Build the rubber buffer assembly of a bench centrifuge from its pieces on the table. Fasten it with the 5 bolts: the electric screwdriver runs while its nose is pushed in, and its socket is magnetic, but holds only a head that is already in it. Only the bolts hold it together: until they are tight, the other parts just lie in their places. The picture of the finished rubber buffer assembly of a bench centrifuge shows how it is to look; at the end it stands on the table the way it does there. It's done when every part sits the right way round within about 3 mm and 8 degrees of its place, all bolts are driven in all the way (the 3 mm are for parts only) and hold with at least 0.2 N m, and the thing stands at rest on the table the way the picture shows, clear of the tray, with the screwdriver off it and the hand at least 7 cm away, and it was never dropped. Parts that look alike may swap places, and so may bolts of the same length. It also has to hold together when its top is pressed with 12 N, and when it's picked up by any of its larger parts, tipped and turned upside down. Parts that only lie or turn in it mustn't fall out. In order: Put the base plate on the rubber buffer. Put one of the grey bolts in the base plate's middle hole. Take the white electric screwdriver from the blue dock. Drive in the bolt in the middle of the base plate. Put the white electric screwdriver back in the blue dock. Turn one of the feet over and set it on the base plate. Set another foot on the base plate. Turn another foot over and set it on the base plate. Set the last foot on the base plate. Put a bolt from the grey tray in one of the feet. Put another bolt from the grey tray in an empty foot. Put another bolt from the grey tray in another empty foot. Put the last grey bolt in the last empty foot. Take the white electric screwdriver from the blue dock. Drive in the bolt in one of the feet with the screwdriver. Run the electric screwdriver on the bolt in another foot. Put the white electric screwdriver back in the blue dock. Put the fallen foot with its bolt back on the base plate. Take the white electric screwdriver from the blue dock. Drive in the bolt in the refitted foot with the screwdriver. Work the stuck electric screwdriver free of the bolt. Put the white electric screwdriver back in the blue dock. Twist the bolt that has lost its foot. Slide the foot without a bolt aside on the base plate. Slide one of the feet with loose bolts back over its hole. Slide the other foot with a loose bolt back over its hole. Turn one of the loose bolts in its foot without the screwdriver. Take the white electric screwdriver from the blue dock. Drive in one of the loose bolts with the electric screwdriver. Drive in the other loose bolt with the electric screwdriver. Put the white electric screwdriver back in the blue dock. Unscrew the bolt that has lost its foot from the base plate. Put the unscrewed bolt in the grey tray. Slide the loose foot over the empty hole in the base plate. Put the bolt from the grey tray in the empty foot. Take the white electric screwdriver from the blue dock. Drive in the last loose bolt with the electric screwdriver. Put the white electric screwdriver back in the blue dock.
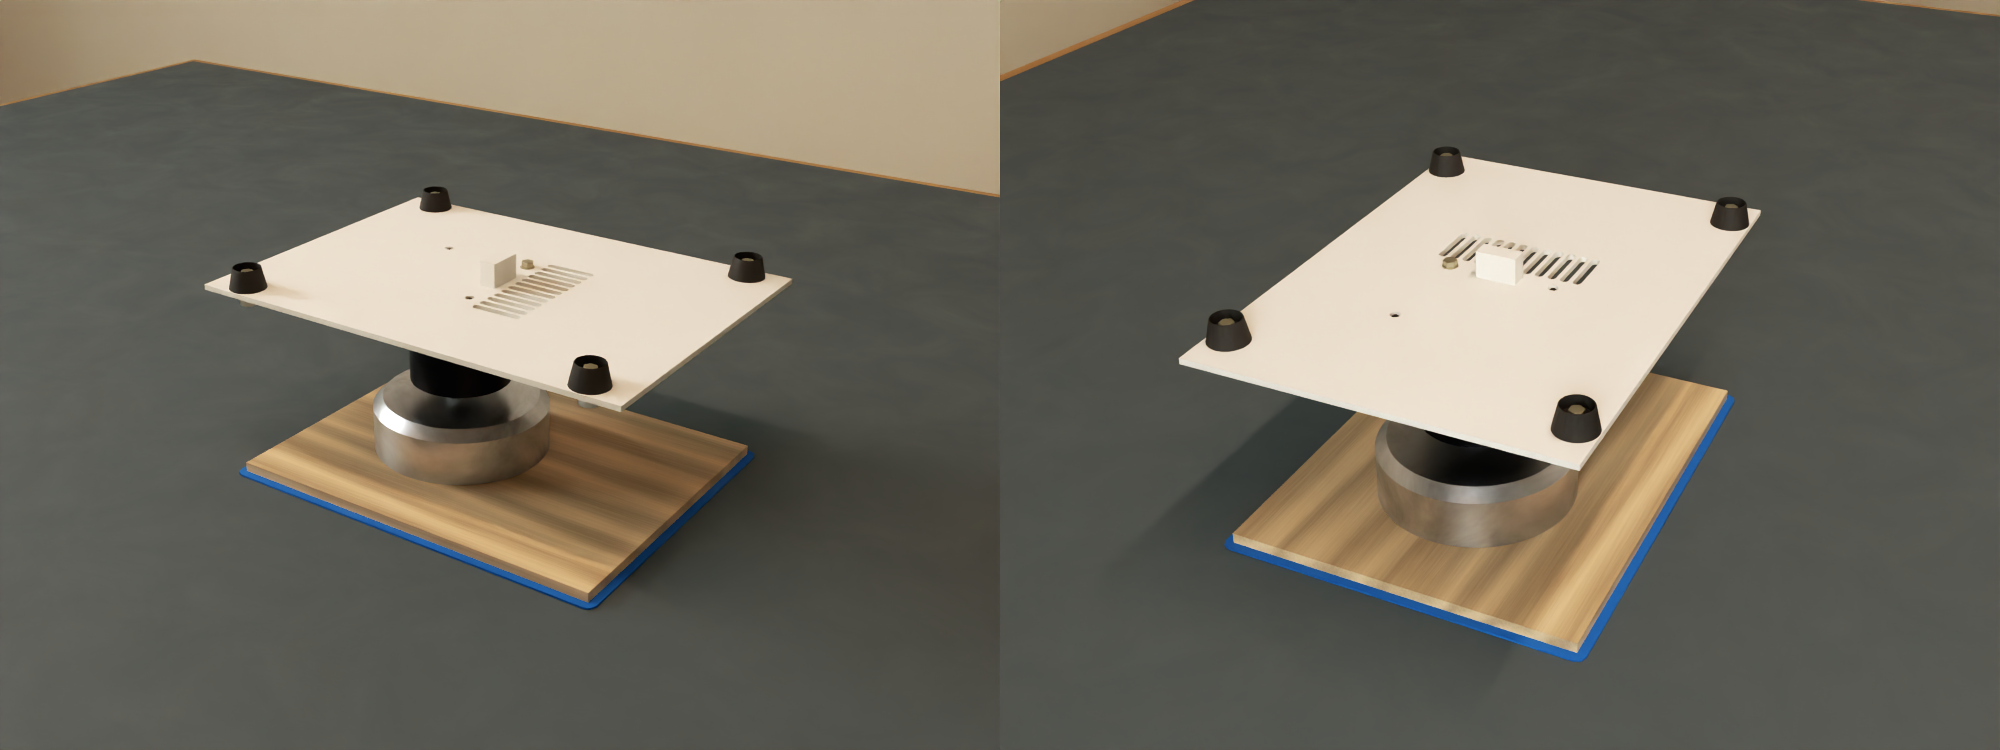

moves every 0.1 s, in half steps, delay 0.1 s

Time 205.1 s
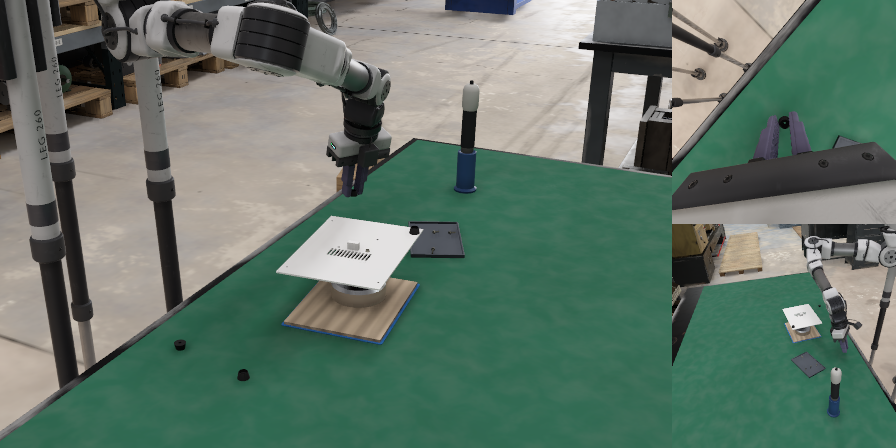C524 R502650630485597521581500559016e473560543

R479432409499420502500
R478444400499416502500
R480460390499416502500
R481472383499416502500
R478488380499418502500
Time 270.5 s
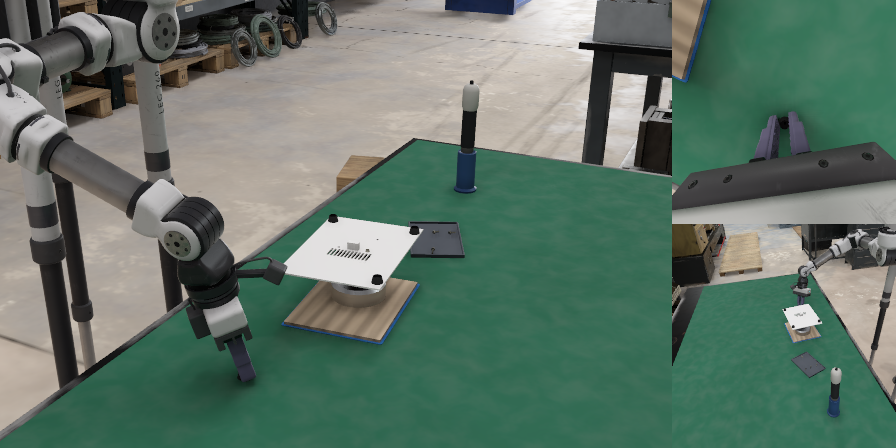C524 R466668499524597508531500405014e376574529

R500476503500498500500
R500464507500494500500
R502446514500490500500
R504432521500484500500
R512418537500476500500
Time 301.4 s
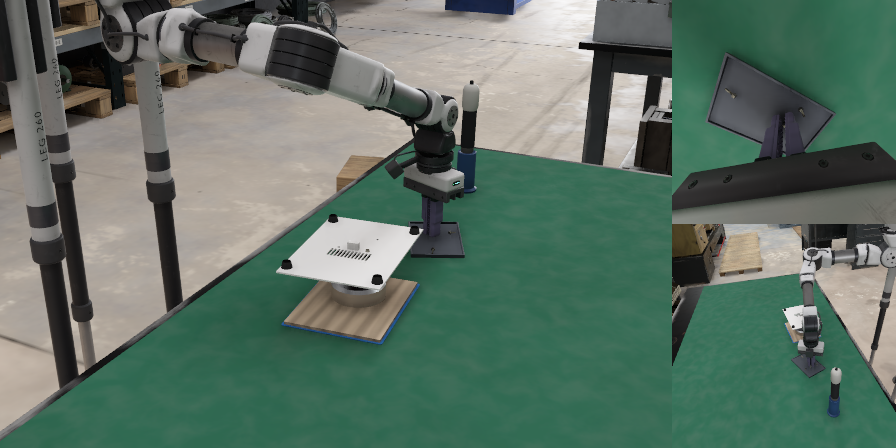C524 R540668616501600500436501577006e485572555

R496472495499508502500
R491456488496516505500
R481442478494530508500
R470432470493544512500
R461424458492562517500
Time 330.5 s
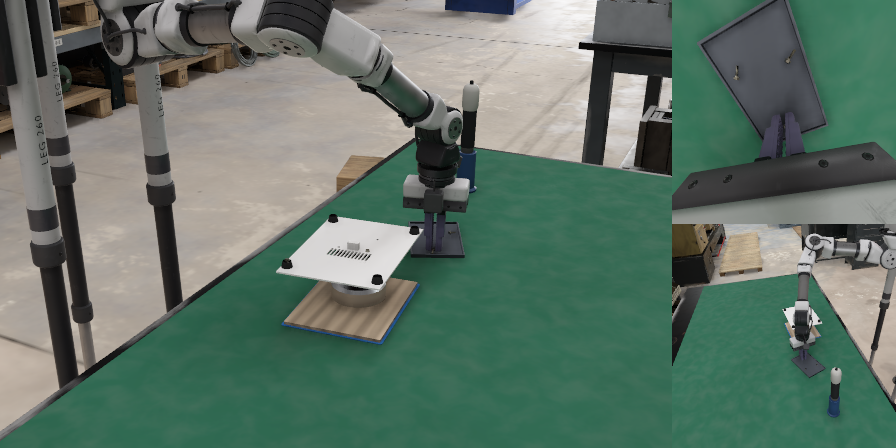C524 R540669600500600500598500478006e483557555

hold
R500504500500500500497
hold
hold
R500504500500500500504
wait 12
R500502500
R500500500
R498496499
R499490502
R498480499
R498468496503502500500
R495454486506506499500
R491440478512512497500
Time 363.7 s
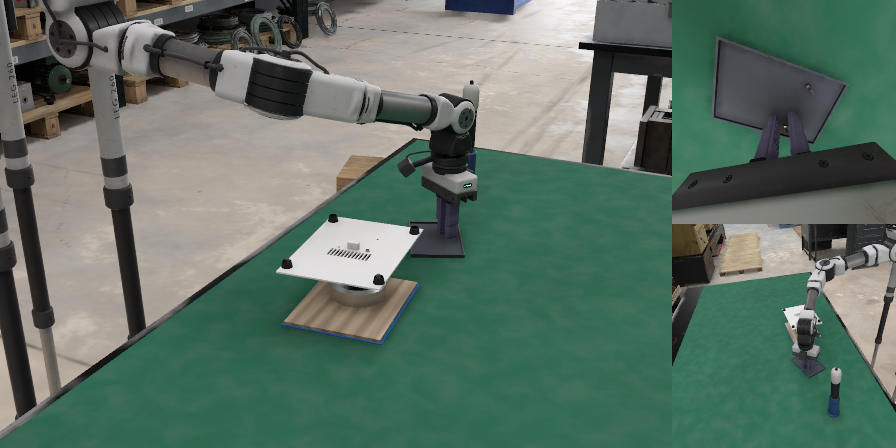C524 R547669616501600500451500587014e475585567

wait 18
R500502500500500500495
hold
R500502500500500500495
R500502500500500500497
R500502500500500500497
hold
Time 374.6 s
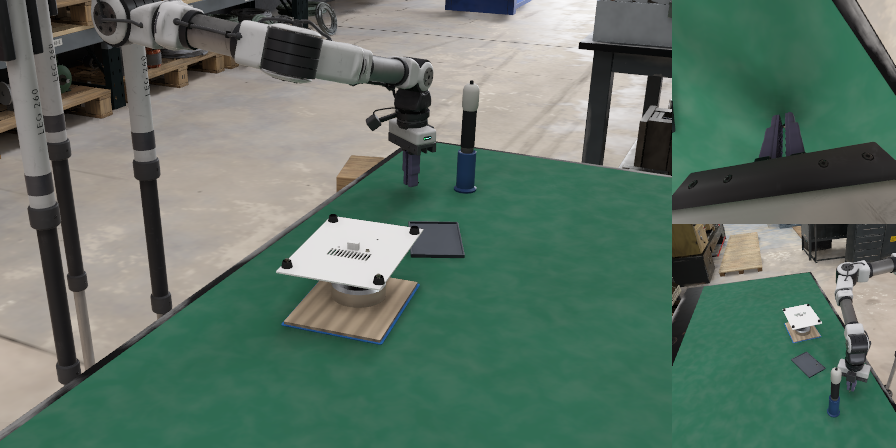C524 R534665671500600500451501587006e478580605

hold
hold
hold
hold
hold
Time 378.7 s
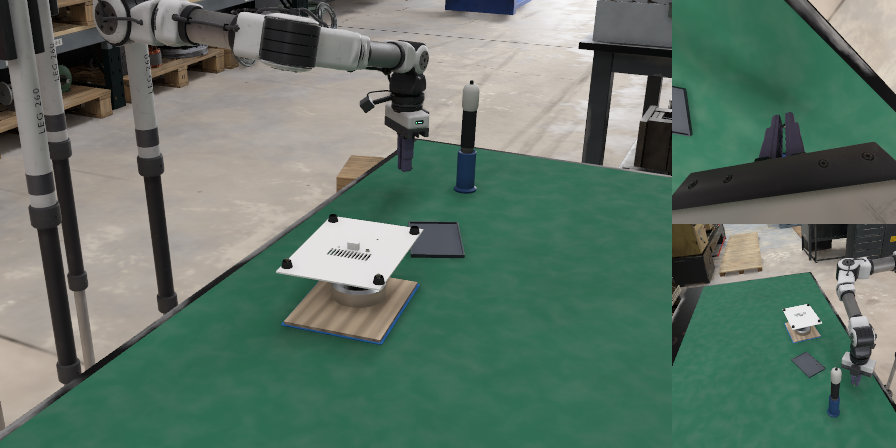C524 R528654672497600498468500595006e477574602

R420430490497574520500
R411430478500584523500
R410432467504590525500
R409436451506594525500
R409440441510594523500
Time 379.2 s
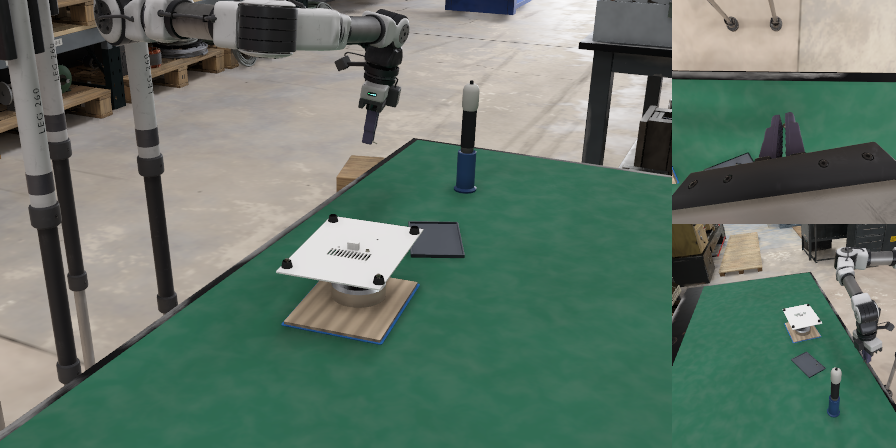C524 R507637665480598508538500592006e465567588

R413446429514594521500
R417452417518594519500
R427462407521594516500
R440470400523592512500
R452482394524592508500
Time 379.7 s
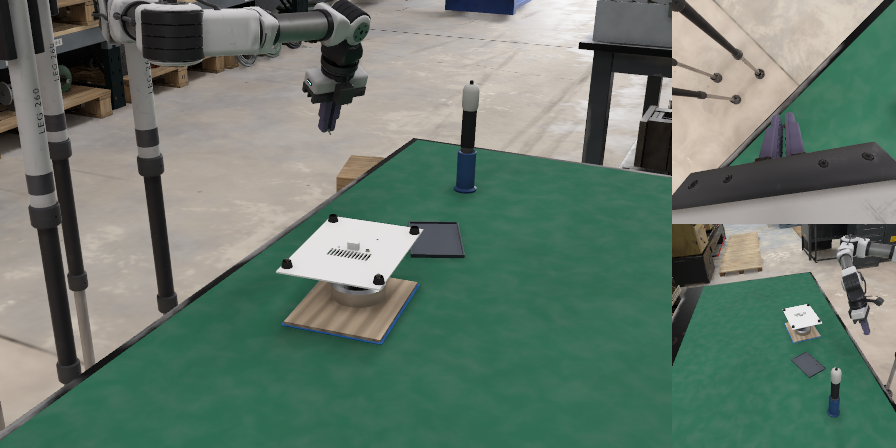C524 R488626644486591538593500536006e427565564

R459492389524592505500
R467502385524592501500
R479506382522592497500
R498512383522592491500
R517518385520592490500
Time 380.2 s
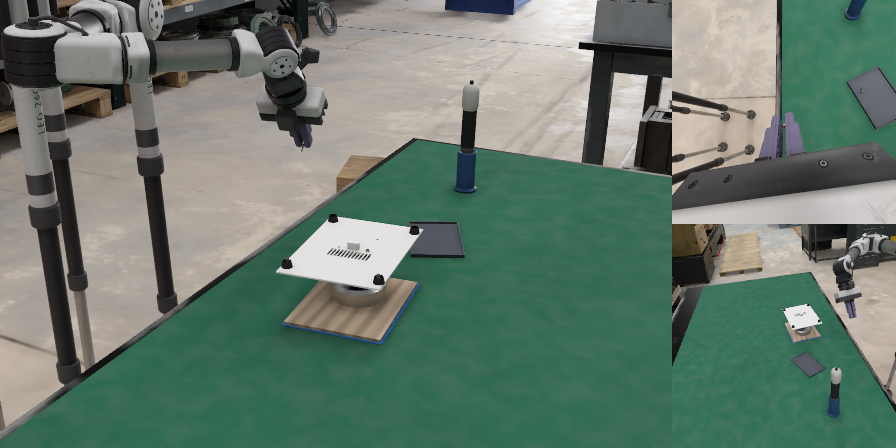C524 R481626616525581553591500458006e379573562

R533526390518590486500
R544532395514586485500
R548532411509574484500e464506515
R547530428506562485500
R541524449503544490500
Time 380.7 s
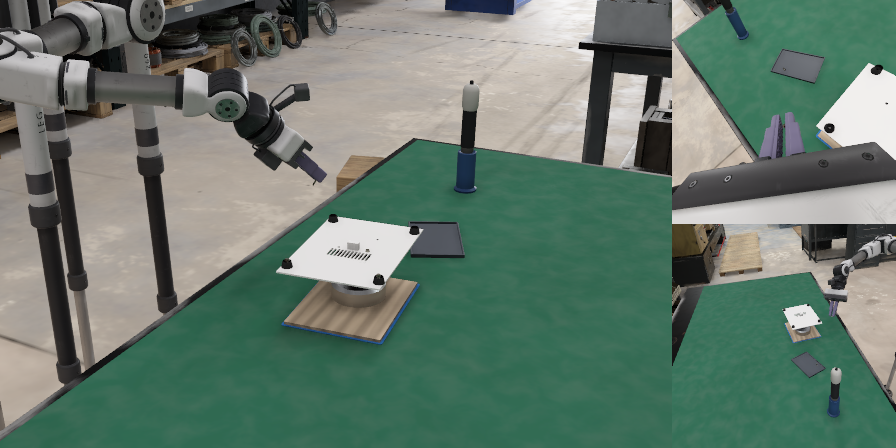C524 R491633592565569531543500410006e364577568

R533520467502528494500
R520510483500514497500
hold
hold
hold
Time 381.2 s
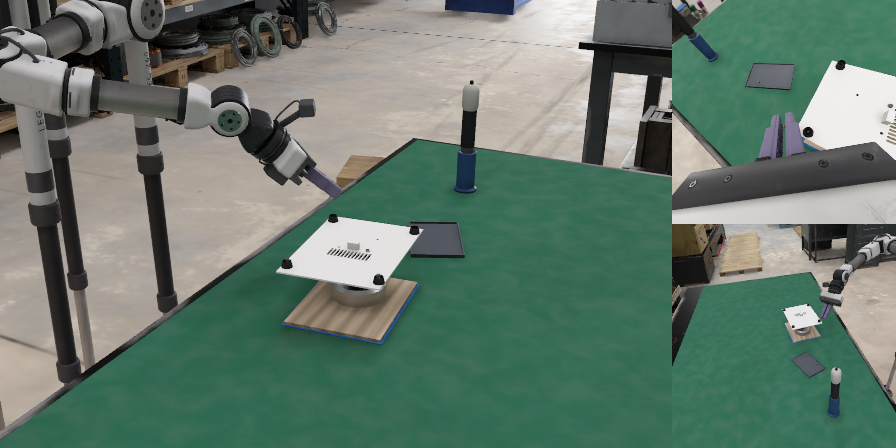C524 R496636587570567523531500405006e366577567

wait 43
R501502498501500498500
R502502491
R502504481501500496500
R505510474502500494500
R507514468503500492500
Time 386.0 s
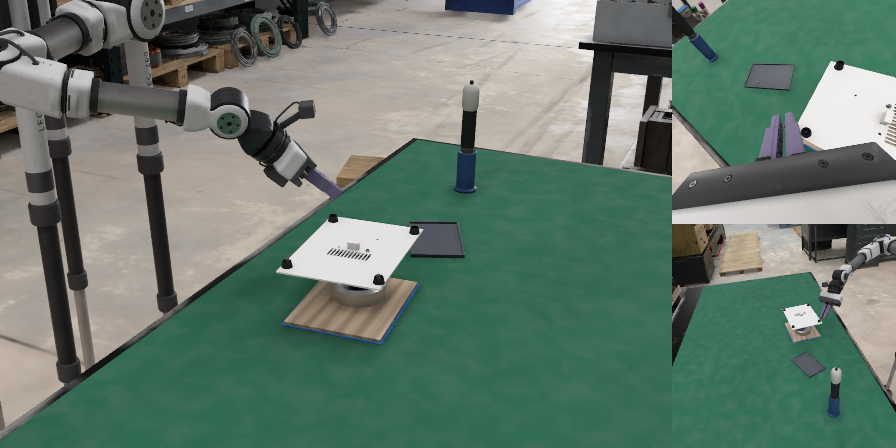C524 R496636585572566523531500405006e365580568

R507516470503500492500
R505514476
R502512487500502497500
hold
R498504499
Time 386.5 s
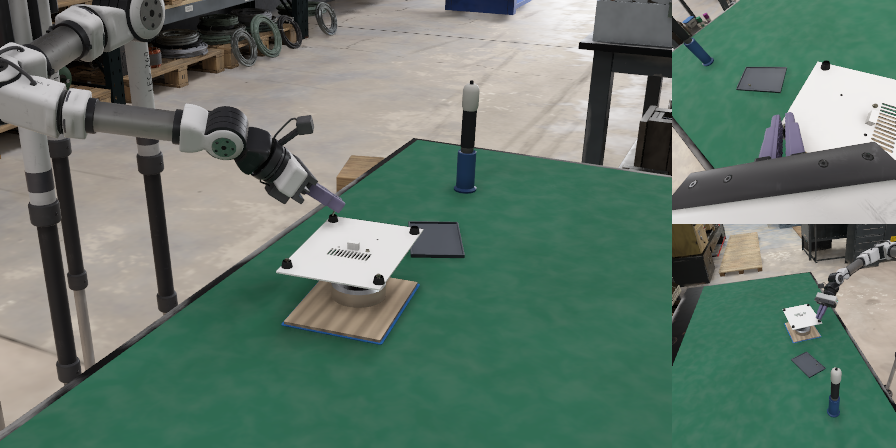C524 R498640579575562524531500405006e365586569

hold
hold
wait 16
R502502501500498500500
hold
hold
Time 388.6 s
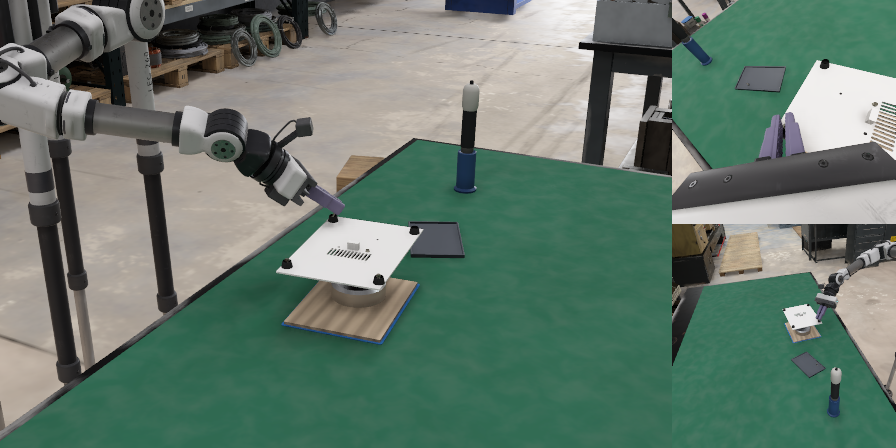C524 R498640579574562524531500405006e365586569

R499502502
hold
R502500501
hold
hold
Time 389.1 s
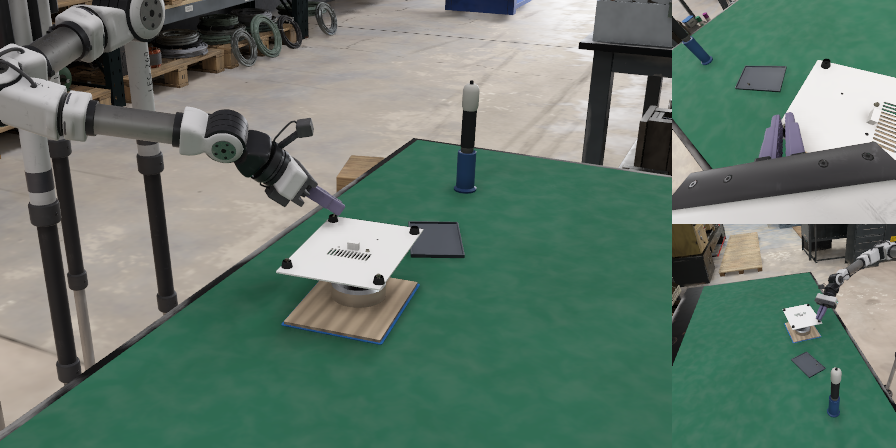C524 R498640580574562524531500405006e365586569

hold
R502500501501500496500
R499498502504500488500
R497498500507500480500
R496498499508500476500
R496500499509500472500
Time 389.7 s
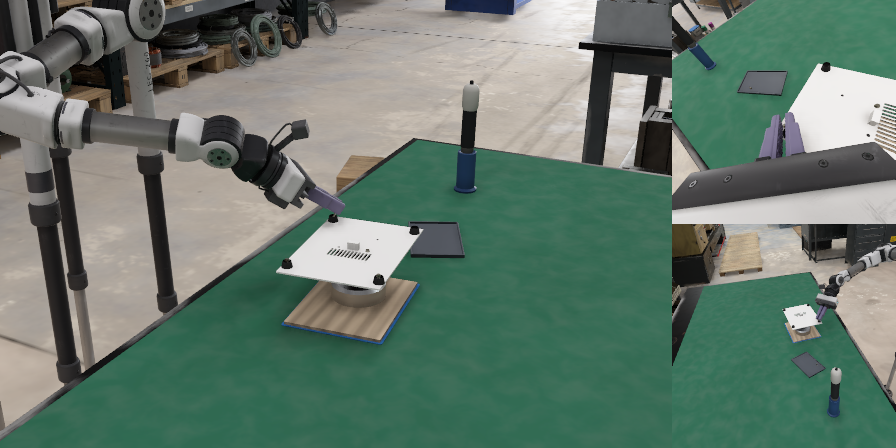C524 R497640580580554526531500405006e361596573

R496498499509500472500
R496498499509500472500
R497500498509500472500
R497500498509500472500
R497500498508500473500
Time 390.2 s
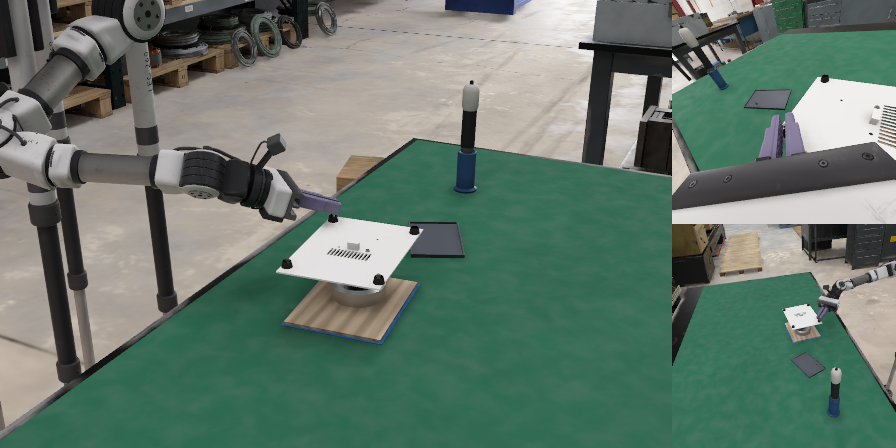C524 R496639579591530530531500405006e356620589

R497500498507500478500
R497502498
R497502498
R497504500
R497504500
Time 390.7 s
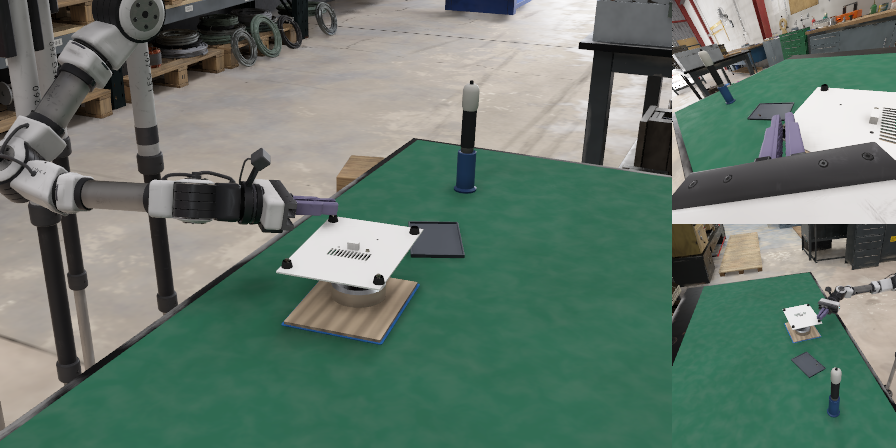C524 R495639579594518531531500405006e357629597

R499504502500500500500
hold
hold
hold
hold
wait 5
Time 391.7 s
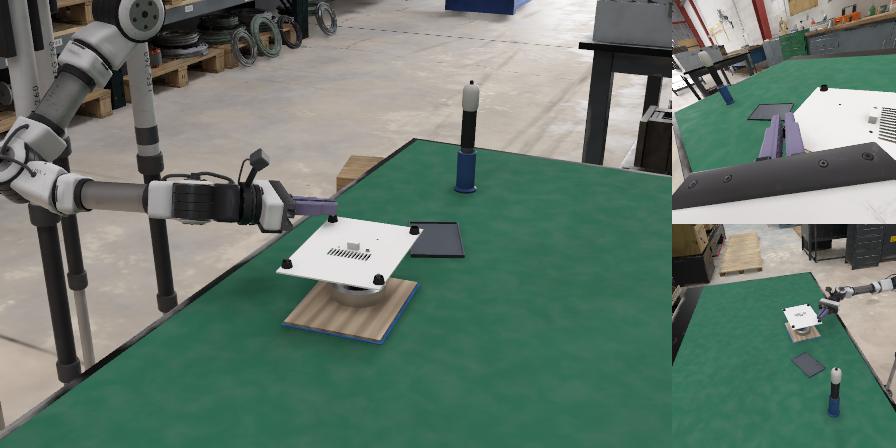C524 R495639579594517530531499405006e357630597

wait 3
R499500502
R499496502
R499492502499500504500
R500488503498500509500
R501486508495500516500
R502488514492500524500
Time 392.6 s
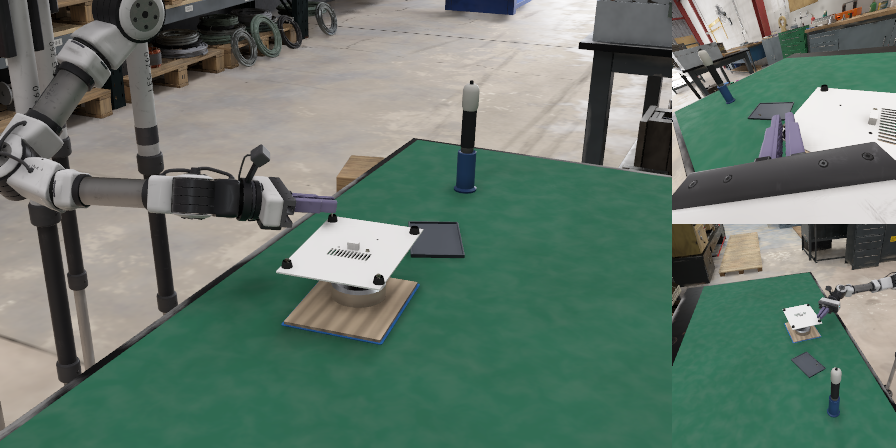C524 R495638579593521530531500405006e356623592

R500490517490500530500
R498494519488500536500
R500494520488500539500
R500496520488500539500e538350426
R501496518489500534500
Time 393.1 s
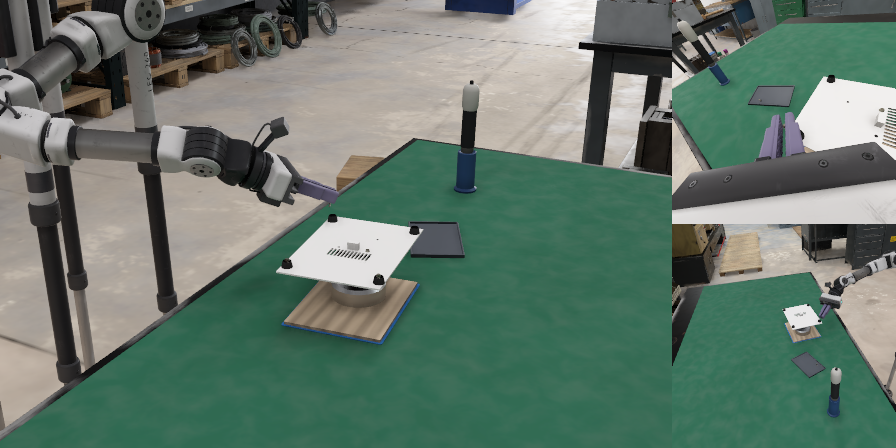C524 R495636584583549527531500405006e359589572

R500496513490500530500
R500496510493500522500
R500498507496500515500
R499500504
R500500500499500502500
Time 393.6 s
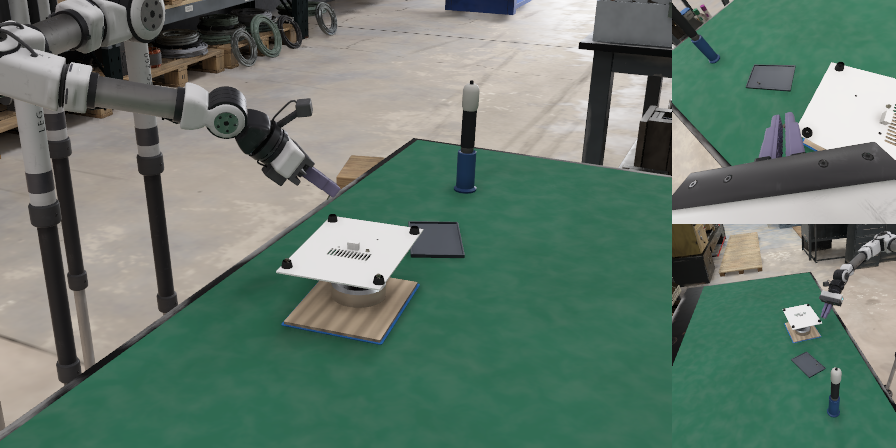C524 R495635587571567523531500405006e367574566

hold
R500500500
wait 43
R501502496
R503504490501500498500
R504508481502500494500
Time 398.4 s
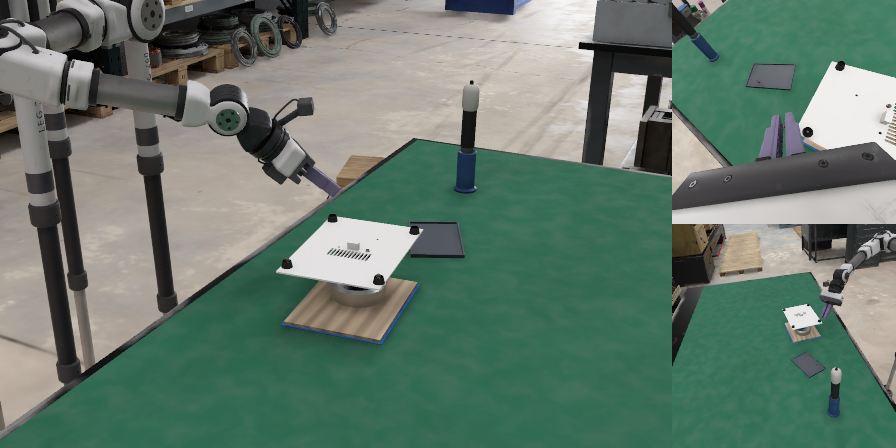C524 R495635586571567523531500405006e366574567

R506512472503500492500
R506516469503500492500
R506516475502500494500
R505514484
R502510491
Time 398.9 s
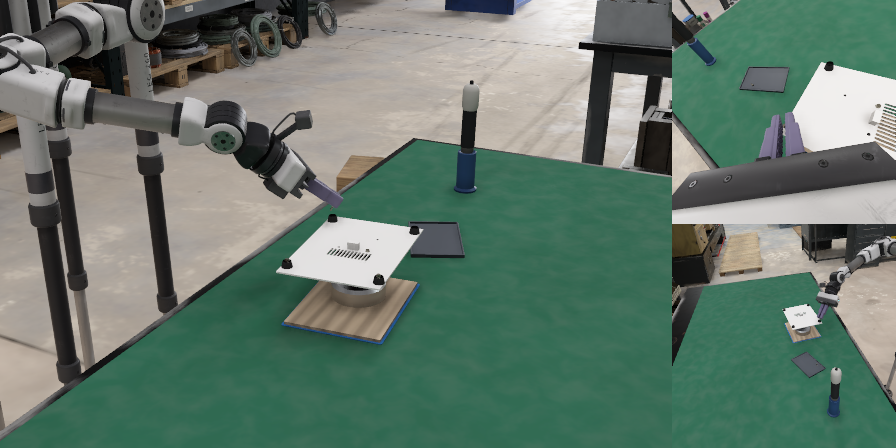C524 R497638580574562525531500405006e365583568

hold
hold
hold
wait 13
R500502500
R502504501
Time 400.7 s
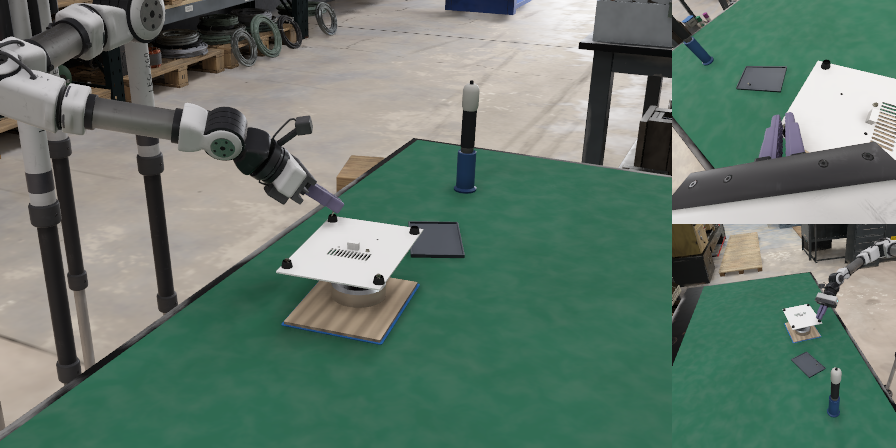C524 R497639580574562524531500405006e365583568

R502506501
hold
R500502500
hold
R502500501
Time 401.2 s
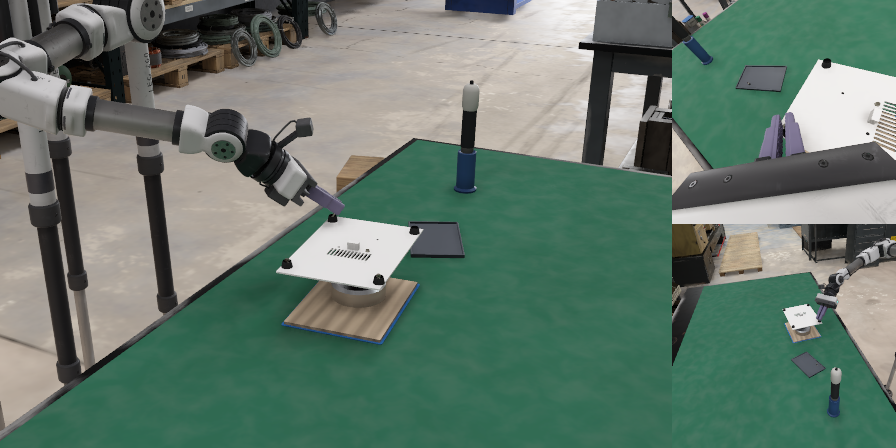C524 R497640580574562524531500405006e365583568

R502502501
R502502501
R502502501
R502500501502500494500
R502500501504500485500
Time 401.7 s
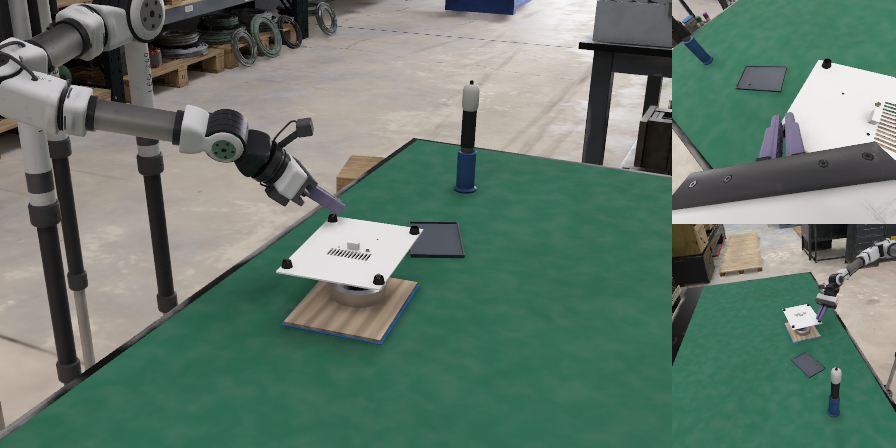C524 R498640580575561524531500405006e365584568

R500500500507500478500
R497500500509500474500
R497500500509500472500
R496502499509500472500
R496502499509500472500
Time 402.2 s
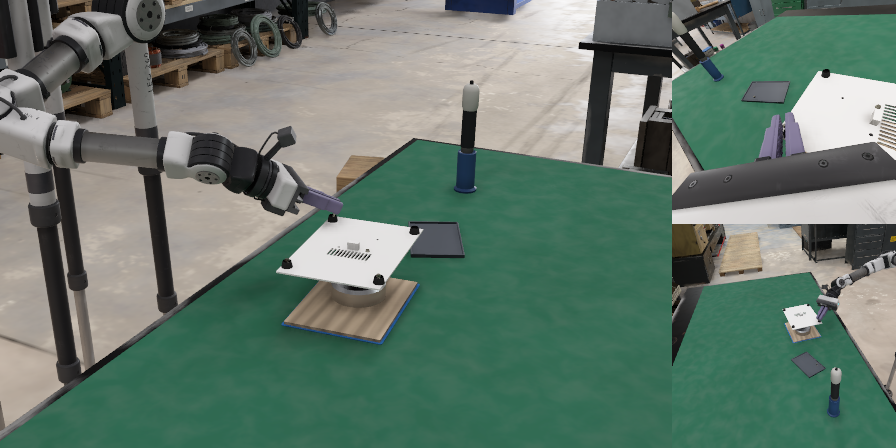C524 R497640580587541528531499405006e357606579

R496502499509500472500
R496502499508500473500
R496504499508500476500
R496504499506500482500
R496504499503500490500
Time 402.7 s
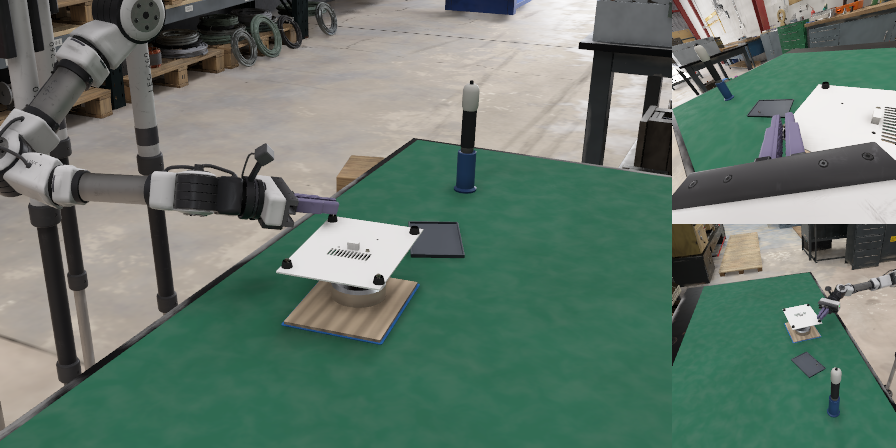C524 R496639580593519530531500405006e356627595

hold
R498504499
R500504497
hold
hold
hold
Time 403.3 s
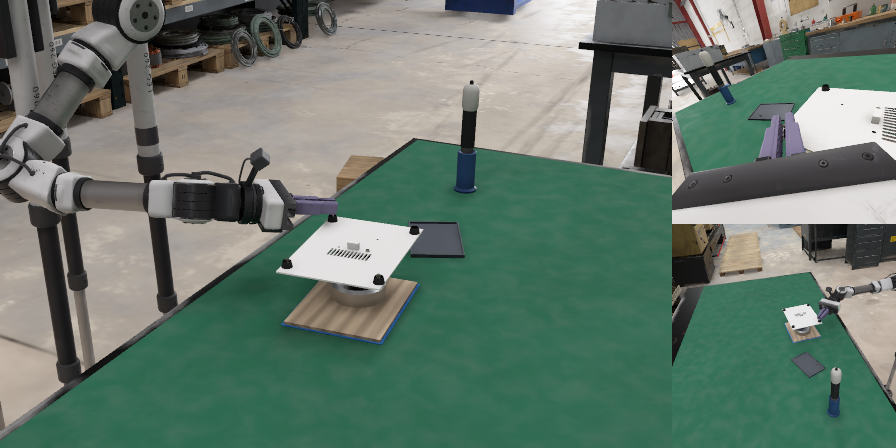C524 R495639580594517531531500405006e357629596

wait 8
R500500497
R498498499
R499492502499500504500
R500488507497500510500
R501486508494500518500
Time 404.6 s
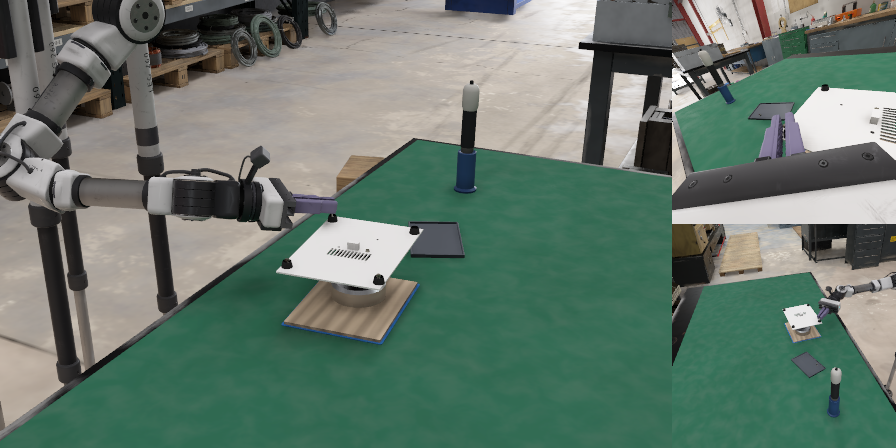C524 R495638580593521530531500405006e356625594

R502488511492500524500
R502492514490500533500
R501494518488500536500
R500494520488500539500
R499496522489500537500
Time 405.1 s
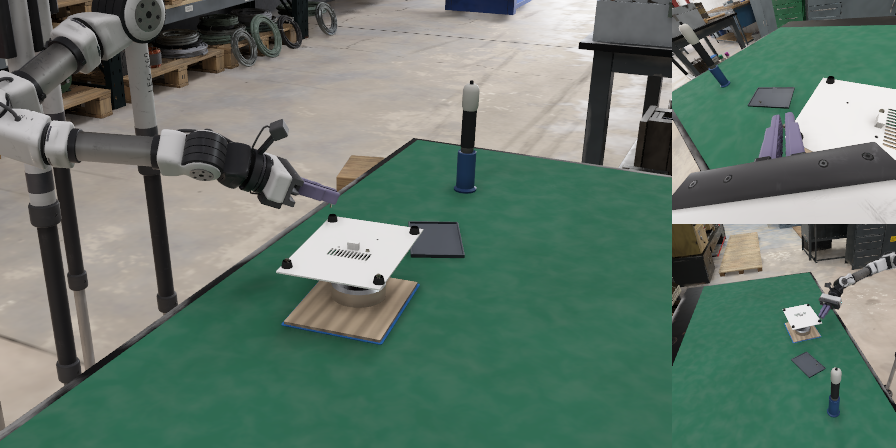C524 R496636584584547527531500405006e357594574

R501498518489500534500e554360448
R499498514490500530500
R498496509493500522500
R498498503496500512500
R499500502499500504500
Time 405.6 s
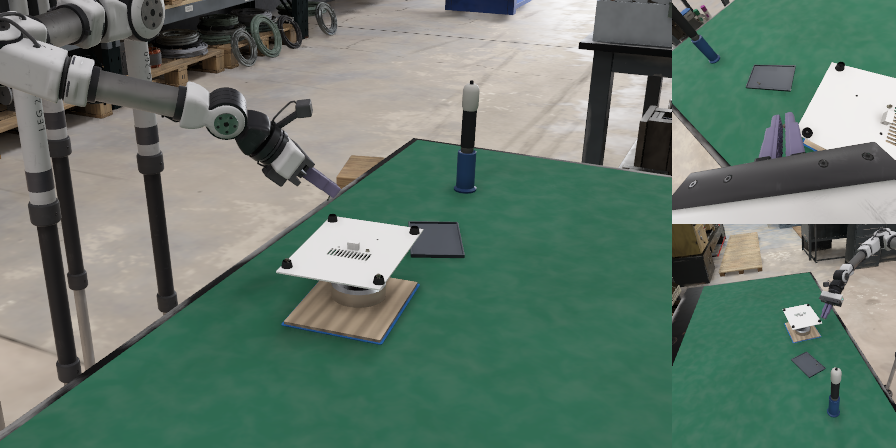C524 R495635587571567523531500405006e368569566

hold
hold
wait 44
R502500494
R505504486501500498500
R506508475502500494500
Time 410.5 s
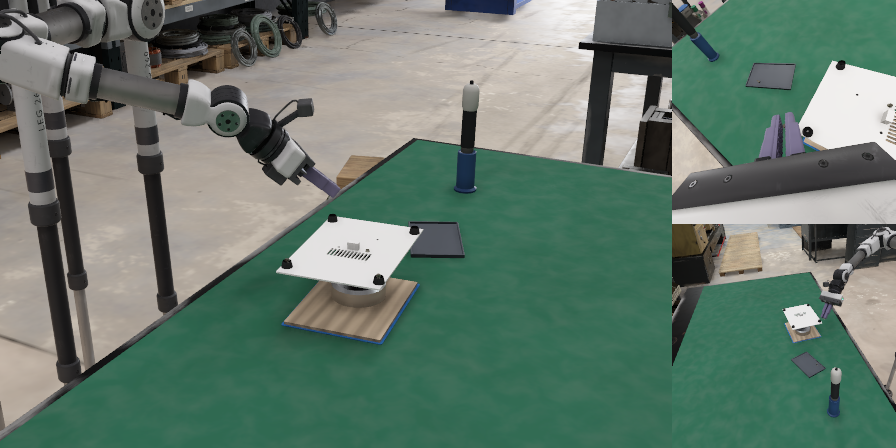C524 R496635586571567523531500405006e368570566

R507514468502500491500
R506516469502500491500
R505516476
R502512487501502498500
R502508497
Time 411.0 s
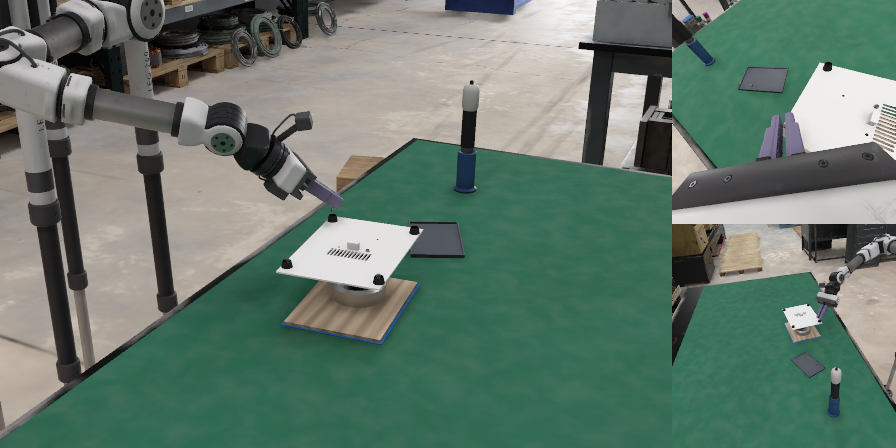C524 R497639580574562524531500405006e366579567

hold
hold
hold
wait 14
R501502498
R501504498
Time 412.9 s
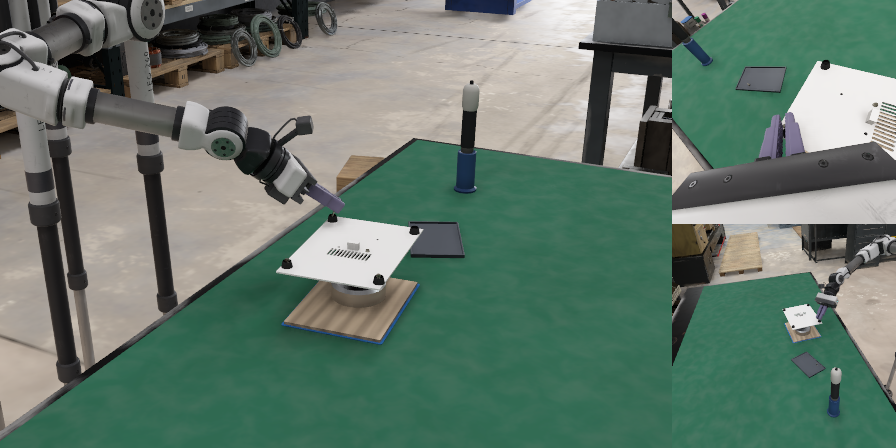C524 R497639580575562524530500405006e366579567

R500506497
R498506499
hold
R502502501500498500500
hold
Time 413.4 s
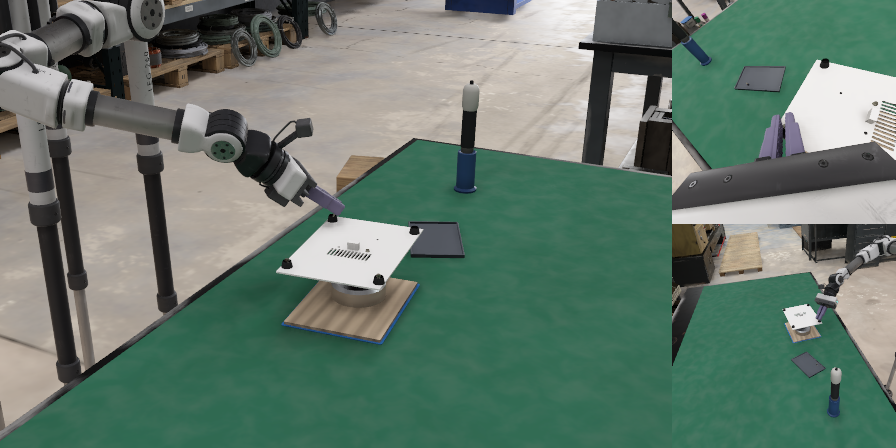C524 R497640579575562524531500405006e366580567

hold
R502502501
hold
R502500501502500491500
R498498499505500484500
R497498498508500476500
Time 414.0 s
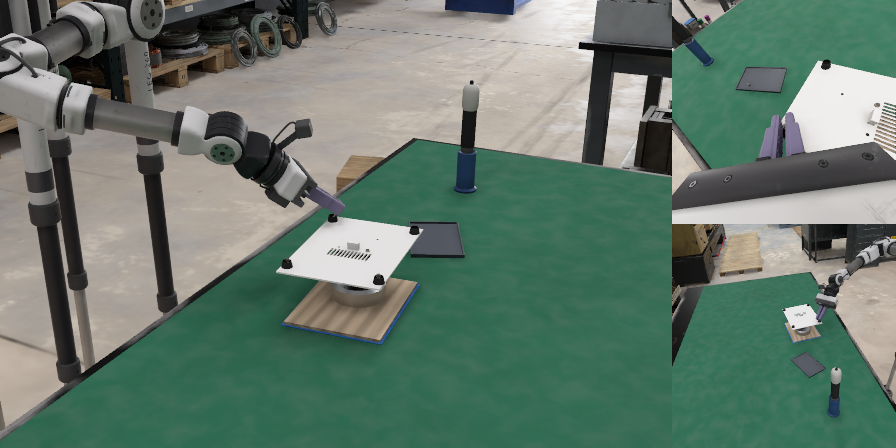C524 R497640580577558525531500405006e364585569

R497500498509500472500
R497502500510500470500
R498500499509502472500
R496500499509500472500
R497500498509500472500
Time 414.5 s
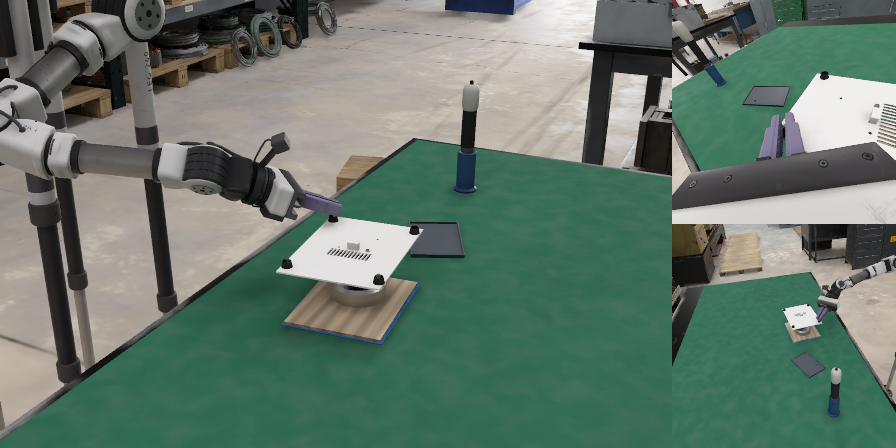C524 R497640579589536529531500405006e356611582

R494500498509500472500
R496498499506500475500
R496500499505500484500
hold
hold
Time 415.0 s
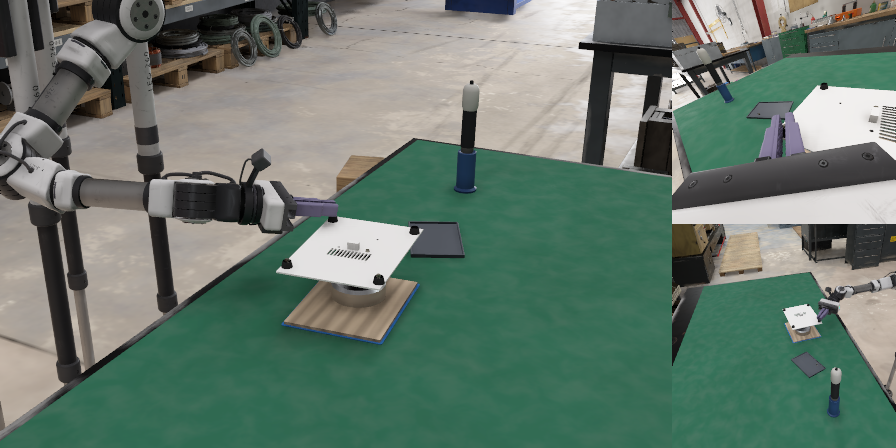C524 R495640579594518530531499405006e357627595

R499500502
hold
hold
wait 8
R500502500
R500504500
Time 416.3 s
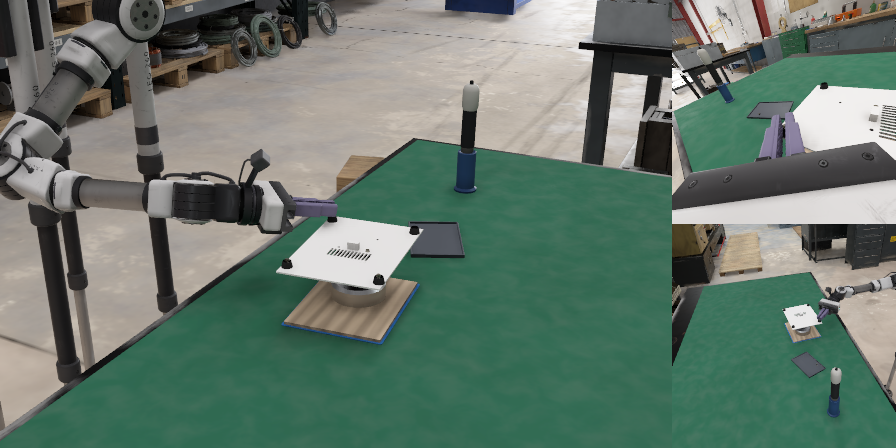C524 R495640579594518530531499405006e356627595

R500506500500500500515
R500504500500500500514
hold
hold
hold
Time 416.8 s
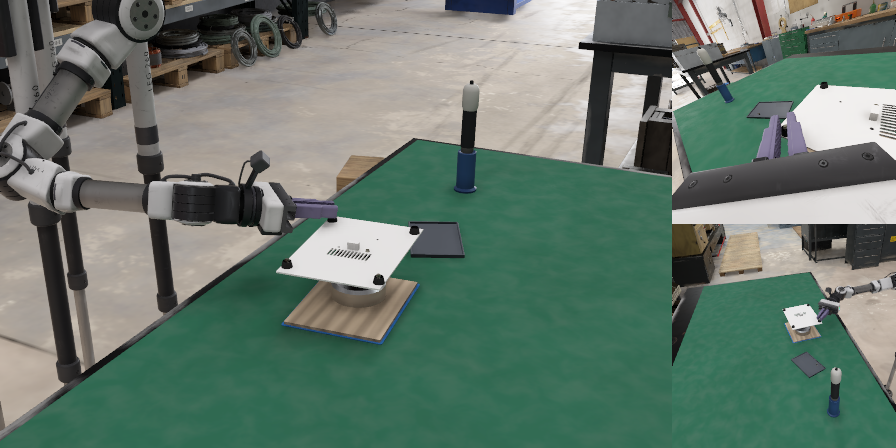C524 R495641579594518530531499405020e357628596

hold
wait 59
R500498500
R500494500
R502488501
R504482505500498500500
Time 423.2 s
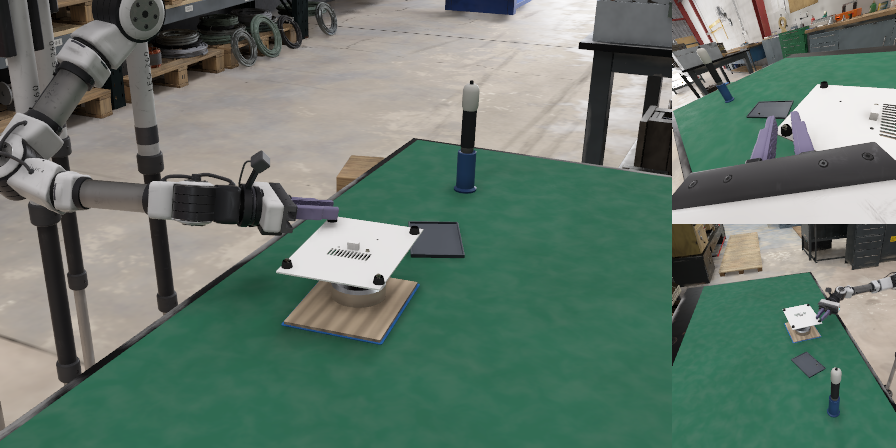C524 R495640579594518530531499405020e356627595

R510478513499492504500
R520478520496484509500
R533480530492472517500
R541484539488458523500
R549488547481444531500
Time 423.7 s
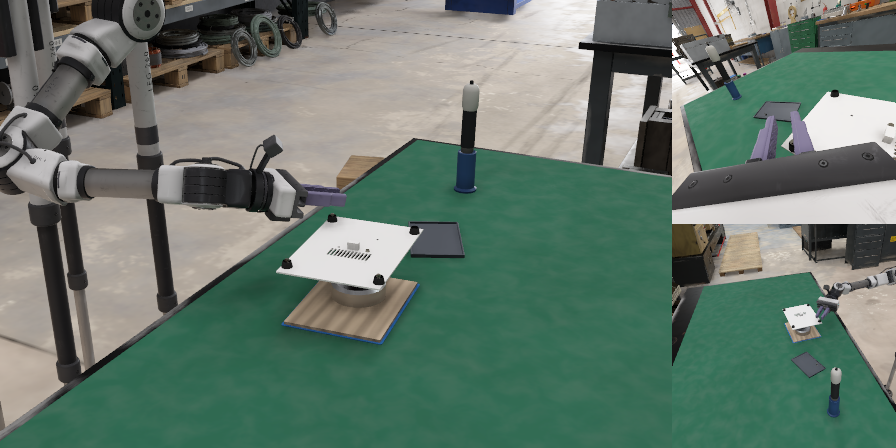C524 R500635584587527542544499410020e364616581

R556496552475434534504
R556504555469428534500
R553510555464426531500
R555516554459426524500
R557520553457426520500
